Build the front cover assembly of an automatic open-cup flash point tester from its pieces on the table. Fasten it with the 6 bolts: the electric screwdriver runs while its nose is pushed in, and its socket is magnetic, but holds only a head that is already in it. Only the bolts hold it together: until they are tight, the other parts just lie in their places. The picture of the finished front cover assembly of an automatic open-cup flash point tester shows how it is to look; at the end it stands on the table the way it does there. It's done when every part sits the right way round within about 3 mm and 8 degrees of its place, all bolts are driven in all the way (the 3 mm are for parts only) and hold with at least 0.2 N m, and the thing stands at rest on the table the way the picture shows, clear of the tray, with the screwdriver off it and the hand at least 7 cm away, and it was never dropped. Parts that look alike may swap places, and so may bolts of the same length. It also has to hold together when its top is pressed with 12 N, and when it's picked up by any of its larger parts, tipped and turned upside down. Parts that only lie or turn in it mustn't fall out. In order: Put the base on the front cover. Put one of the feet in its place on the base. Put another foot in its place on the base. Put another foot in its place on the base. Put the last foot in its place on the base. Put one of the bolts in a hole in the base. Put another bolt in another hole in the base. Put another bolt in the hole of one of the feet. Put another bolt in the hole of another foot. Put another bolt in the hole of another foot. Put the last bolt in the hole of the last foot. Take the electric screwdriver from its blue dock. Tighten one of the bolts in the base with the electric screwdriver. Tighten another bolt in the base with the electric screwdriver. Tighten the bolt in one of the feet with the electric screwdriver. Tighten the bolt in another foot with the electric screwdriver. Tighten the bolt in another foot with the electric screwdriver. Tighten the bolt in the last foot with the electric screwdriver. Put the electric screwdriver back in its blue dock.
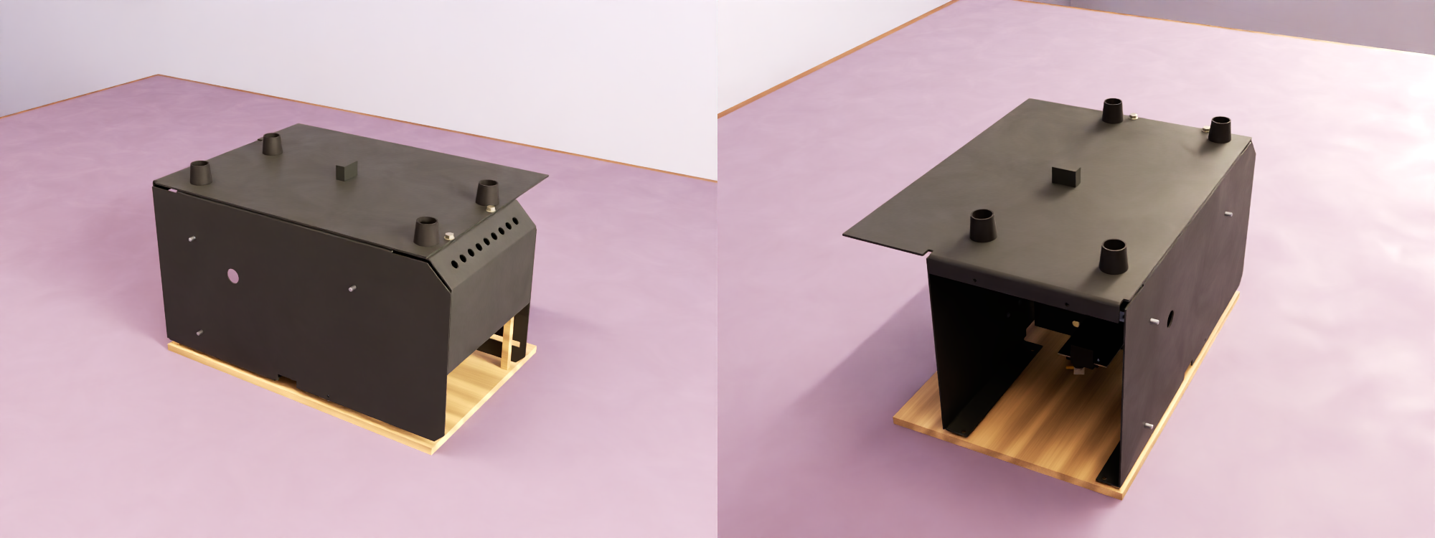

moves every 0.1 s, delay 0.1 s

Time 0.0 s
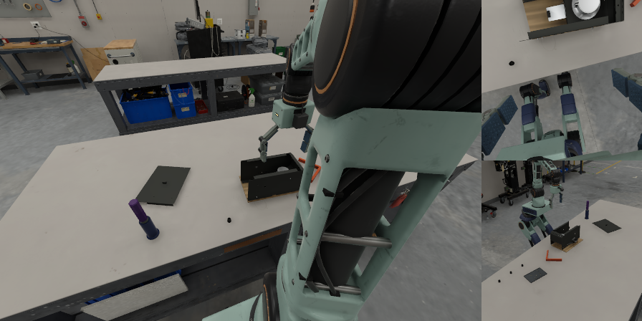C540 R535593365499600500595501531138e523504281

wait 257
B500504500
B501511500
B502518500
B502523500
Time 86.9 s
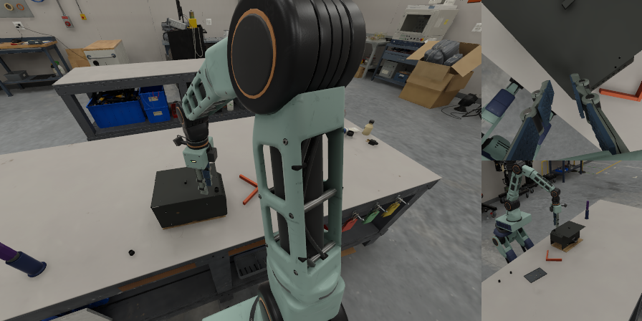C540 R466622359500600499522501597029e509509296

R453499474
R455499474
R456500474
R455501474
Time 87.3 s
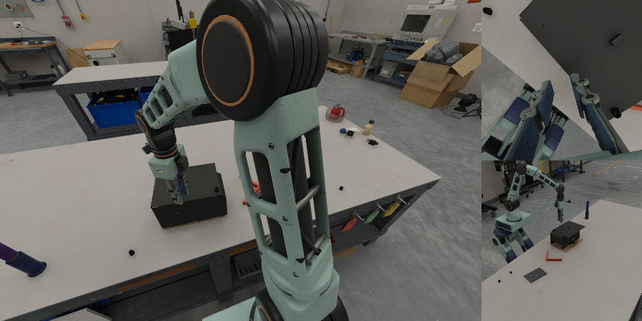C540 R446622348501600499522501597029e502510296

R453503474
R453506474
R456510475
R460519478
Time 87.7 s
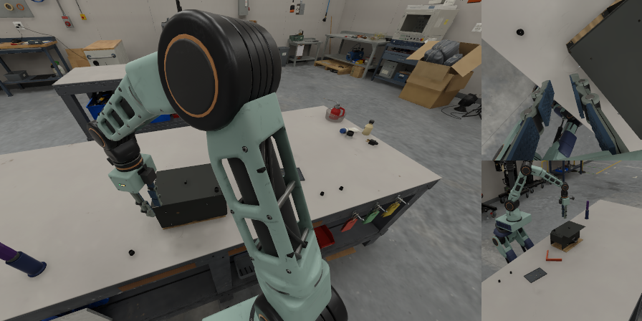C540 R426623337501600499522501597029e493514297

R465529483
R471537488
R475541489
R476541488
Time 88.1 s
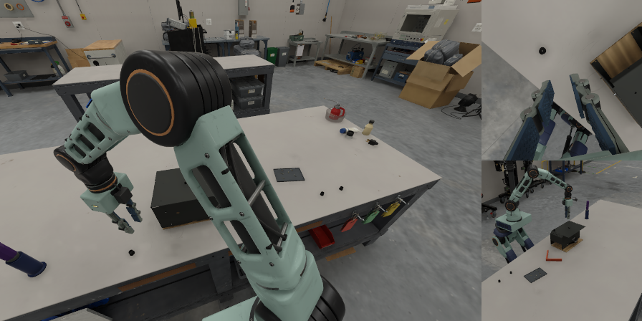C540 R410635329501600499522501597029e480521301

R475539488
R480533490
R487527493
R494519497501500501500
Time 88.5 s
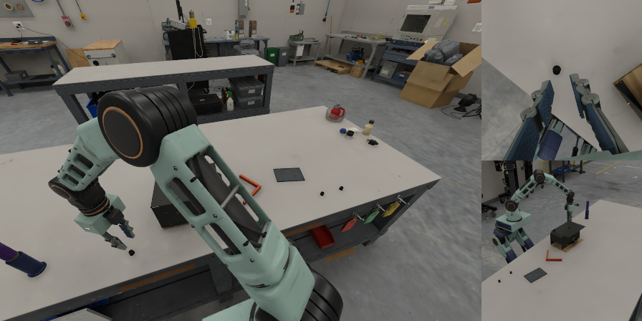C540 R400652324501600499522501597029e468531304

R498514499
R500508500
hold
hold
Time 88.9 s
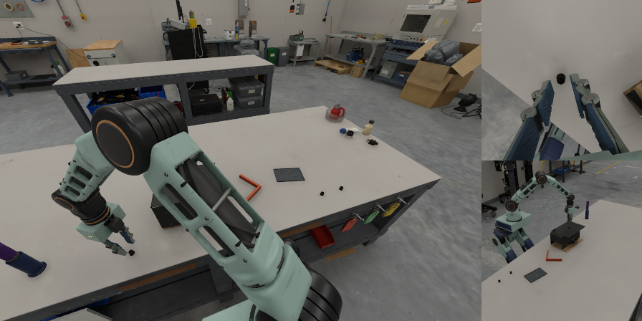C540 R399658323500600499522500598029e465534305

hold
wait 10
R500504500
R500509499500500500503
R500514499
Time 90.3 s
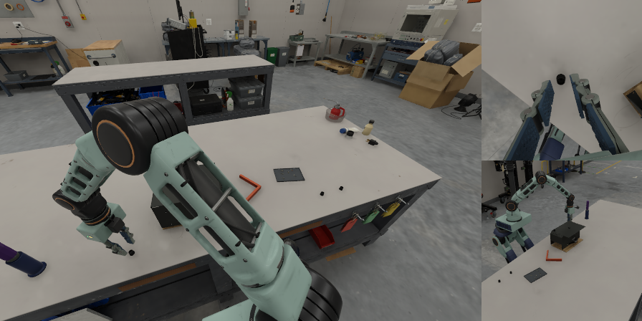C540 R398659323500600499522501598029e465535305

R500515499500500500492
R500514499
R501510499
R501505499
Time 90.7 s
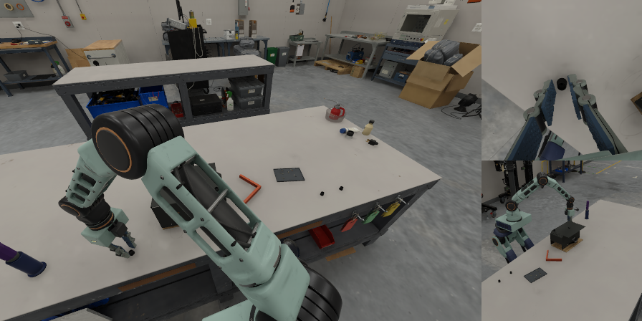C540 R399665323500600499522501597024e462538306

hold
hold
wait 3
R500500500500500500476
hold
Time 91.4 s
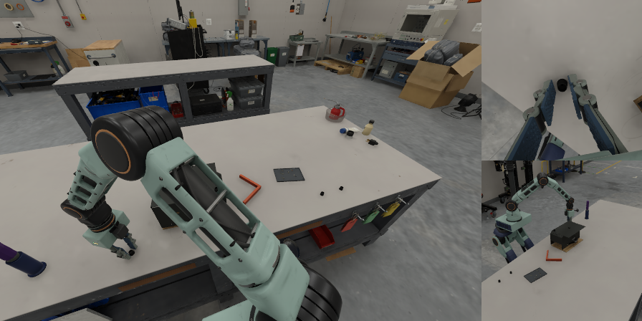C540 R399666323500600499522501598024e462538306

hold
hold
hold
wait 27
R500494500
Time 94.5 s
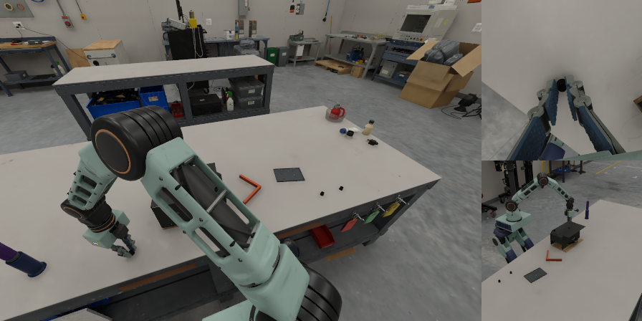C540 R399666323500600499522501598014e462538306

R500487501
R501475503
R501466505500501500500
R505459509500504500500
